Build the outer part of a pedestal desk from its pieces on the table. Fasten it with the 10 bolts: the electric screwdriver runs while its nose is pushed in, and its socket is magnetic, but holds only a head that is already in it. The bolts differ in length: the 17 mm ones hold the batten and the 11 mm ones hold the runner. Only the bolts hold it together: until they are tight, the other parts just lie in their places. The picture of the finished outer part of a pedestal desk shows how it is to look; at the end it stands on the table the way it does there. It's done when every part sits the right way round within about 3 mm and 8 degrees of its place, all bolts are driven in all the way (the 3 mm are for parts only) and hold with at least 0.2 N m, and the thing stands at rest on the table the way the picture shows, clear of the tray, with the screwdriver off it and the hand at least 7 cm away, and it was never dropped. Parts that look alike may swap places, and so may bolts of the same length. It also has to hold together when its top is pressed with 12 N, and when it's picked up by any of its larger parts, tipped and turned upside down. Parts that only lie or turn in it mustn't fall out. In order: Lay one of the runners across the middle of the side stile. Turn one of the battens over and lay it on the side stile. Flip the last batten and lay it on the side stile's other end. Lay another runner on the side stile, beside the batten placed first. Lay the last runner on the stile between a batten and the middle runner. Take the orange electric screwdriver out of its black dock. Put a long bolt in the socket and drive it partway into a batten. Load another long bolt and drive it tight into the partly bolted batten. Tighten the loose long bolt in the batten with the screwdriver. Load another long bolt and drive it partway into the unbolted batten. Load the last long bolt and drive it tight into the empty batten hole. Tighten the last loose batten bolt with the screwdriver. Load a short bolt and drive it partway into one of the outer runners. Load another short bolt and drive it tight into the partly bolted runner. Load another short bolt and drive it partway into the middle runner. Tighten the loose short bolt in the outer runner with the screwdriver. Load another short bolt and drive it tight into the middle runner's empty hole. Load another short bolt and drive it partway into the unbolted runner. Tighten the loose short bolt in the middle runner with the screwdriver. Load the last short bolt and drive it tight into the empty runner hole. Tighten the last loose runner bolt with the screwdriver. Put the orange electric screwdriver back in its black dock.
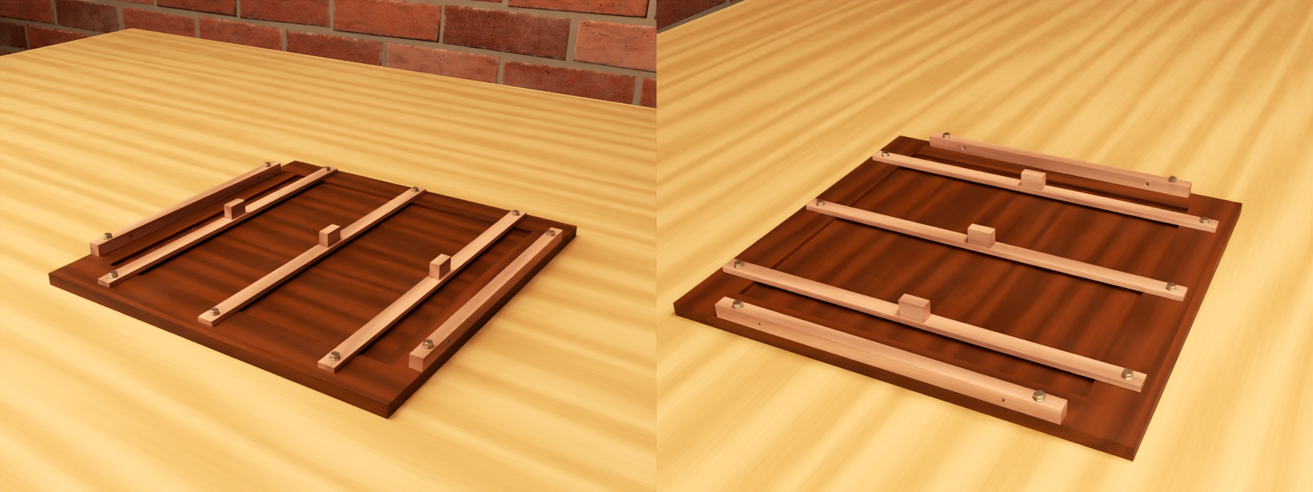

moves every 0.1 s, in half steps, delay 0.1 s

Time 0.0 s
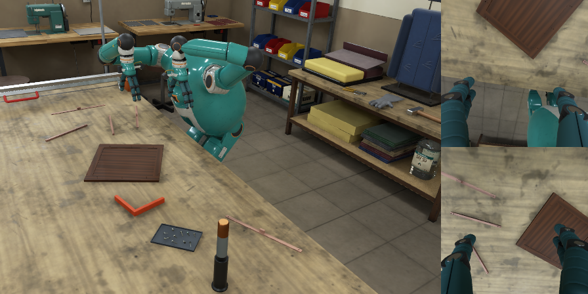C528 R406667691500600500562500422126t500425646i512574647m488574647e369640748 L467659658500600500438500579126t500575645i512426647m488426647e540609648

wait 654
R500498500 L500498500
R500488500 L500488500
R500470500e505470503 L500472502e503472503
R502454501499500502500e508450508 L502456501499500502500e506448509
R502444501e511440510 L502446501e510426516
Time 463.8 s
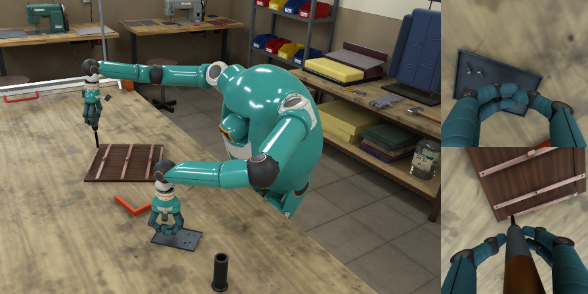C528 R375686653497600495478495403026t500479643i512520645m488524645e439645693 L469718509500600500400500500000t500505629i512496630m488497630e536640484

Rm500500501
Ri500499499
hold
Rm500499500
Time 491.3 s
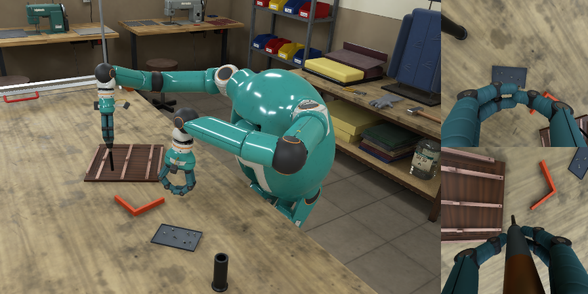C528 R412673588505596472522472407019t500482644i512518645m488519646e443645667 L476667504482598495406484530000t500505629i512496630m488497630e550615468

R602496462473484492500 L495420555495552530500
R599494459473484492500 L490438566500564539500
R593494460473484492500 L487464573503574545500e535510485
R581494467478486493500 L485502574507578546500
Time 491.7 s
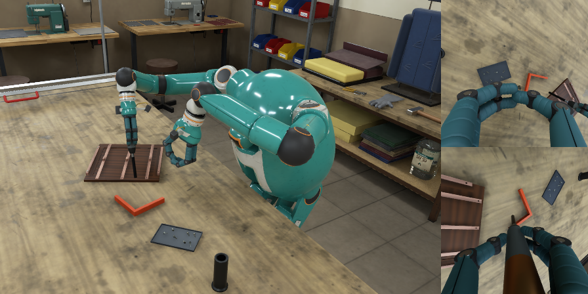C528 R432672581512589457530455416019t500482644i512517645m488519646e445650671 L474652515461592503428467561000t500505629i512496630m488497630e554613467

R564494474482490494500 L484536570511574545500
R545494481488492495500 L488566559514566540500
R531498490493494496500 L491590548516558533500
R519496493495496497500 L491600539516548525500
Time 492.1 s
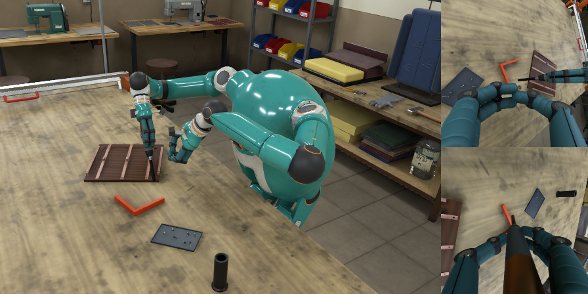C528 R446672575520582447534443425019t500482644i512517645m488519646e447656672 L471658531443574536484448584000t500505629i512496630m488497630e561625463

R516496496495498497500 L492604533516540521500
R515496494495498497500 L493604531515534517500e503586514
R517498494496498499500 L495602528512530514500
R517498494496496499500 L498602523511526512500
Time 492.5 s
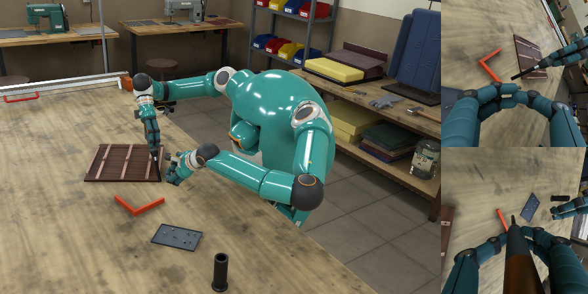C528 R451670573523580444535439428019t500482644i512517645m488519646e448657672 L469682541449558563522438575000t500505629i512496630m488497630e562649465

R519506493 L503606520511522510500
R518508489496498499500 L498598517509520510500
R515516486 L496588516506518509500
R512528483 L497566513503512505500
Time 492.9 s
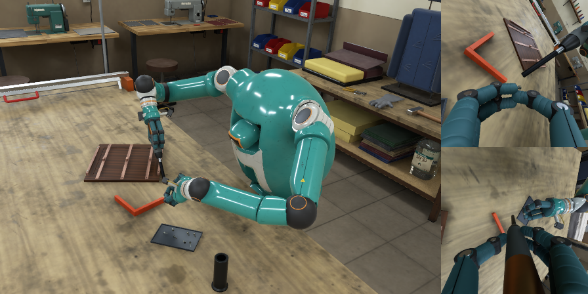C528 R455672571524578442536437431019t500482644i512517645m488519646e449660672 L469704545457549576539434565000t500505629i512497630m488497630e562669473

R511532479 L500542508503508503500
R510524483 L501518504
R508514490
hold
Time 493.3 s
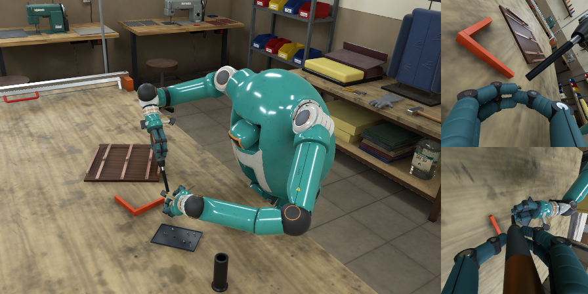C528 R457678567525578442536437431019t500482644i512517645m488519646e449663669 L469712547460546579543434561000t500505629i512497630m488497630e562674476

hold
hold
R500500500
hold
hold
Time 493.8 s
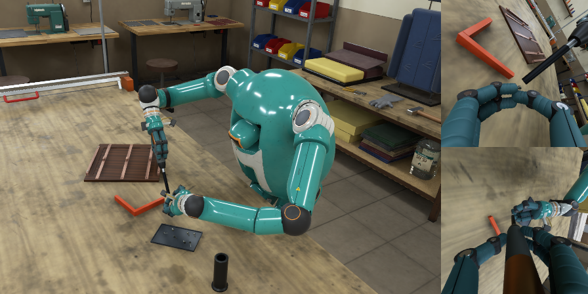C528 R457679567524578442536437431019t500482644i512517645m488519646e449664669 L469711547460547579543434562000t500505629i512497630m488497630e562673475

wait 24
R502498500
R505500495
R507502494
R505504495
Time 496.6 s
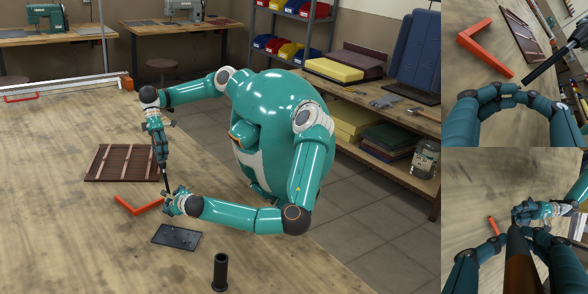C528 R458679566525578442536437431019t500482644i512517645m488519646e449664668 L469711547459547579543434562000t500505629i512497630m488497630e562673475

R503506497
R501504498
R501504498500502498500
R500502498501506496500
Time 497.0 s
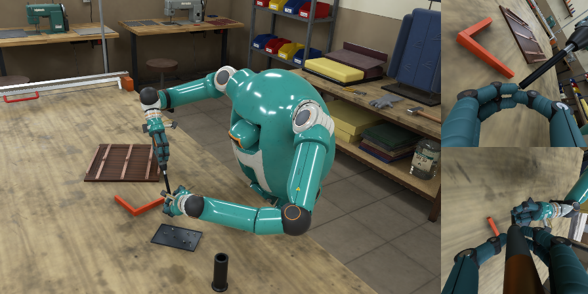C528 R459681565524578442535437431019t500482644i512517645m488519646e449665668 L469712547460547578543434562000t500505629i512496630m488497630e562673475

R500502500504514491500
R500500498508524484500
R503500495511532479500
R505498495513538476500
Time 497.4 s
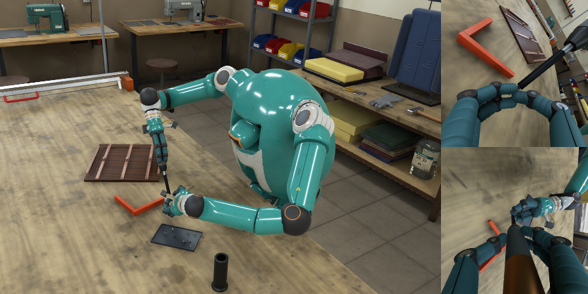C528 R459681565523578442516438423019t500482644i512517645m488519646e449665667 L469712547459547579543434562000t500505629i512496630m488497630e562673475

R508498498512540474500 Lt500497498
R507500502514542472500 Lt500498499i500503499m500501500
R503502505511534477500
R499502502504514491500
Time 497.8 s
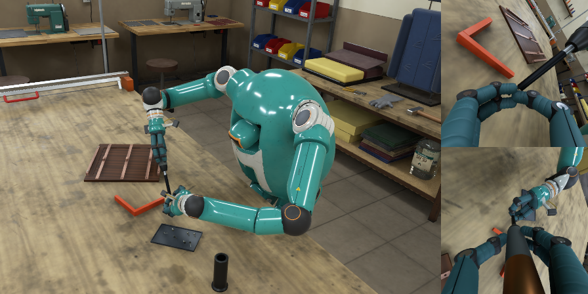C528 R459681565521579443484445418019t500482644i512517645m488519646e449664667 L469712547460547579543434562000t500505629i512496630m488496630e562673475

R498502500497492505500 Lm500502499
R500500498492472516500
R499500496489462523500
R501500498488458526500
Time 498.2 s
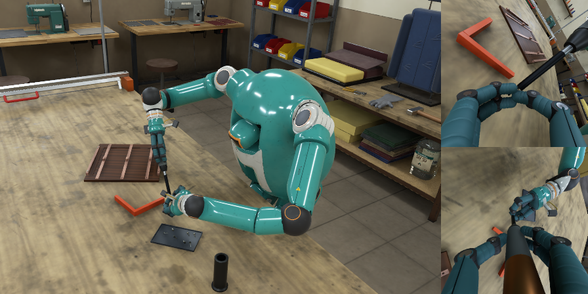C528 R459681565522579443500441419019t500482644i512517645m488519646e449664667 L469712547459547579543434562000t500505629i512496631m488496630e562673475

R502500500486458526500
R500500502486458526500
R500500502486458526500 Lt500497498i500504498
R498502500486460526500
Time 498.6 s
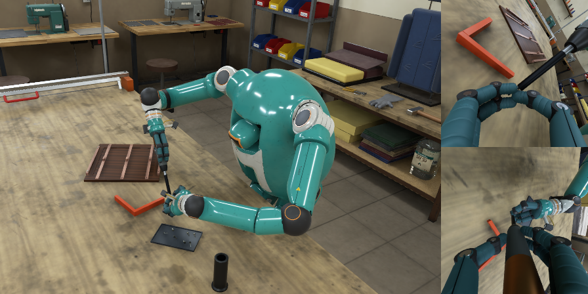C528 R459681565525577442536437431019t500481644i512517645m488519646e449665668 L469711547459547579543434561000t500505629i512496631m488496630e562673475

R498500499488460526500 Lt500498499i500503499
R497500497488458526500
R499500496486458526500
R500500498486460526500 Li500503498
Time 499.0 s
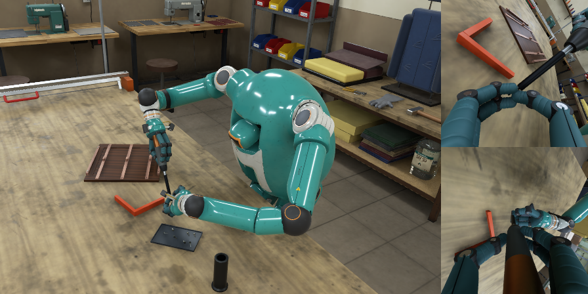C528 R459681565527577442564441451019t500482644i512517645m488519646e449665668 L469712547459547579543434562000t500505629i512496631m488496630e562673475

R500498498488460526500
R500498498488460526500 Lt500497498i500504498m500503499
R501500498486458526500 Lm500503498
R500502498486458526500 Lt500496497
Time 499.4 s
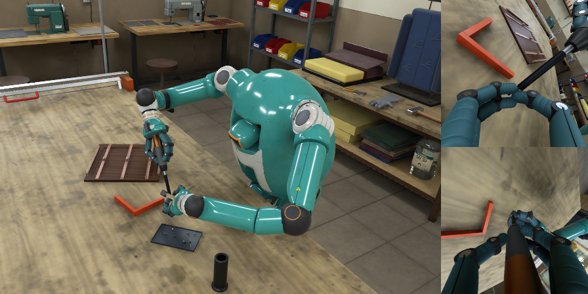C528 R458681565530577443585452479019t500482644i512517645m488519646e449664667 L469711547459547579543434562000t500505629i512496631m488497630e562673475

R500500498489468521500 Lm500503498
R500500500495484512500 Li500505497
hold
hold
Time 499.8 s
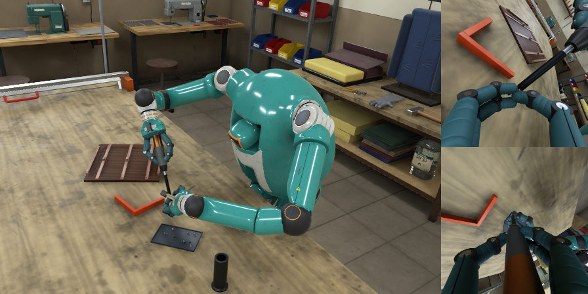C528 R458681565531577444593463500019t500482644i512517645m488519646e449665666 L469712547459547579543434562000t500505629i512496631m488497630e562673475

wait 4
R500500500501502498500
R498502500503506495500
R499504502504512493500
R500502500507520488500
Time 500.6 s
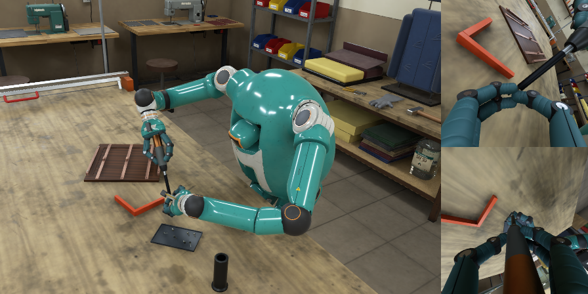C528 R458681565531577444592460496019t500482644i512517645m488519646e449665666 L469712547459547579543434562000t500504629i512496631m488497630e562673475

R501500496510530481500
R503498495511536477500
R505500497512538474500
R504502501512540474500
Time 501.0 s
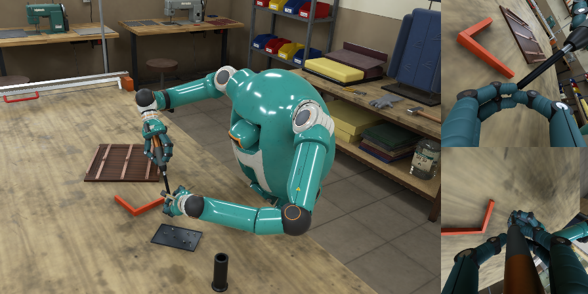C528 R458681565529577443581449472019t500482644i512517645m488519646e449665667 L469712547459547579543434562000t500504629i512496631m488497630e562673475

R505504505514542474500
R503502505514542474500
R500500502512540472500 Lt500497498
R498500499512540472500 Lt500498499i500504498m500502499
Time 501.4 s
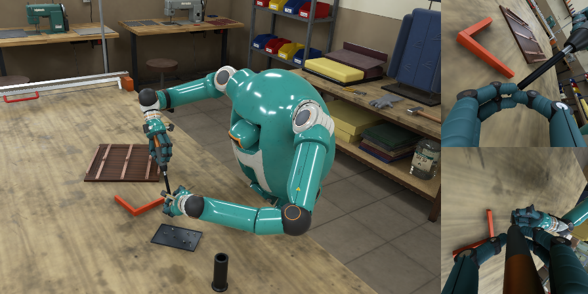C528 R459681565526577442556439444019t500482644i512517645m488519646e449664668 L469712547459547579543434562000t500504629i512496631m488497630e562673475

R499500496514540474500
R503498495514540474500
R503498497514540474500
R504500499512540474500
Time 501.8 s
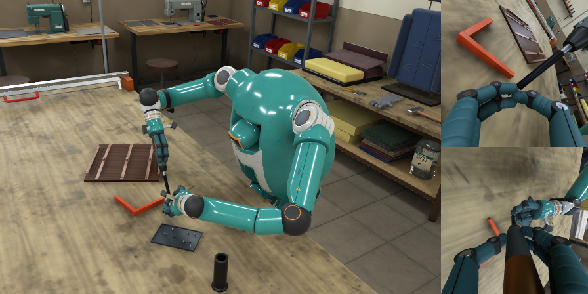C528 R459681565524578442523438425019t500482644i512517645m488519646e449664668 L469712547459547579543434562000t500505629i512496631m488497630e562673475

R504500501512540474500
R504502501514540474500
R502502500512538474500
R502502500506524484500
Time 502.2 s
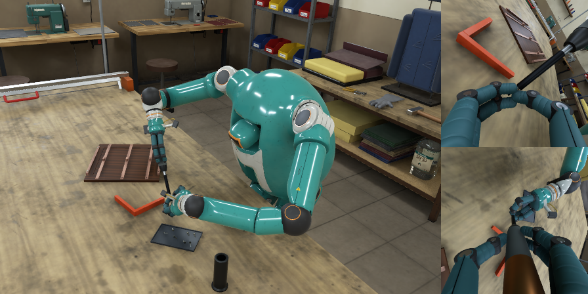C528 R459681565522579443492443418019t500482644i512517645m488519646e449664667 L469712547459547579543434562000t500505629i512496631m488497630e562673475

hold
hold
hold
R500500498
hold
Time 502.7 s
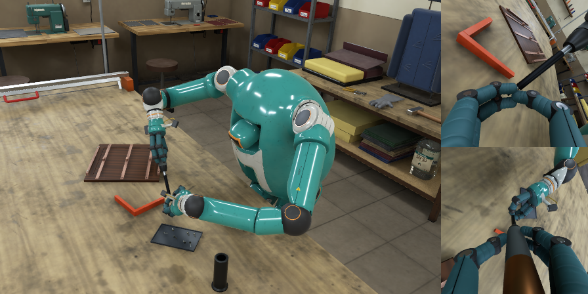C528 R459681565521579443479447418019t500482644i512517645m488519646e449664667 L469712547459547579543434562000t500504629i512496631m488497630e562673475

Ri500478491 L500500500
hold
L502502500
L501504498t500499499
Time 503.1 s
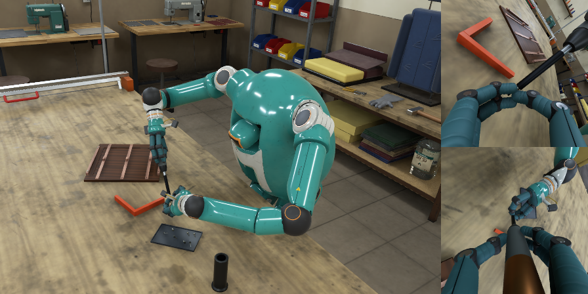C528 R459681565521579443479447418019t500482644i512517646m488519646e449664667 L469712547459547579543434561000t500505629i512496631m488497630e562674475

Rm500476489 L503508495i500503498m500501499
L506512490
L507516488
L507516488i500502499
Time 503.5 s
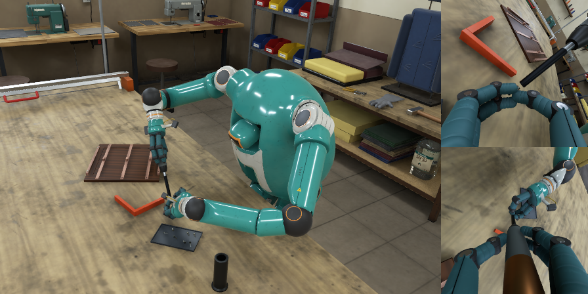C528 R459681565521579443479447418019t500481644i512517646m488519646e449664667 L470714545459547579543434562000t500505629i512496631m488497630e564675476

L506514492m500501500
L503510495
L501506498
hold
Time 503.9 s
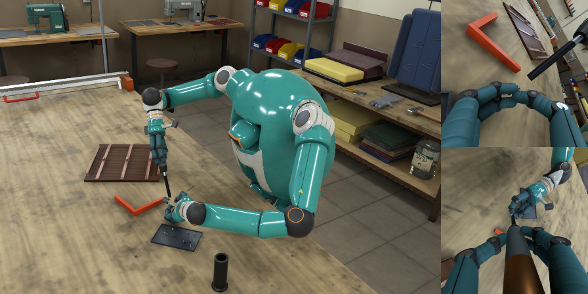C528 R459681565521579443479447418019t500481644i512517646m488519646e449664667 L470716544459547579543434562000t500505629i512496631m488496630e565675476

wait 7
R500498502
R499494504e500502498
R496488507500496502500
R494488510496486509500
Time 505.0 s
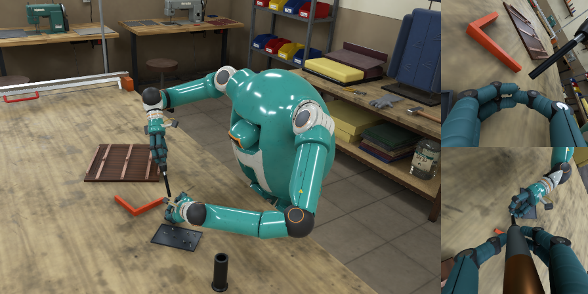C528 R459681566521579443479447418019t500481644i512517646m488519646e449664667 L471716544460547579543434562000t500505629i512496631m488496630e565676476

R492486510490472519500
R496492507486452528500i500478490
R499496502482442535500
R500500498485452531500
